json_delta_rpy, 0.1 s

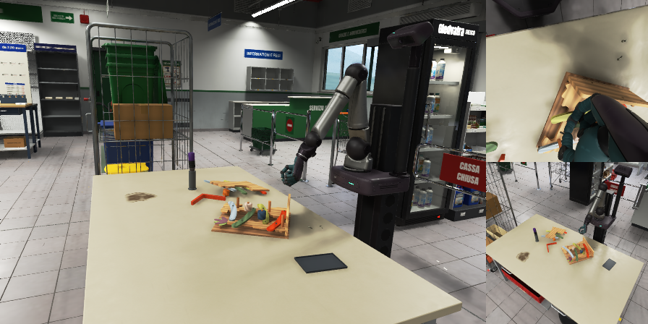R 437 -75 153, 70 -56 -45, -4 60 -80, 0, tips 18 41 105, 19 53 107, 7 45 65, -10 42 57, -22 41 52. Base. Camera 1198 1263 573, -38 -90 -22, -92 38 3

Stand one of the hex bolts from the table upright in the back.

{"arm": {"position": {"x": -0.7, "y": -4.6, "z": 0.9}, "rotation": {"roll": 0.3, "pitch": -1.0, "yaw": -0.3}}}
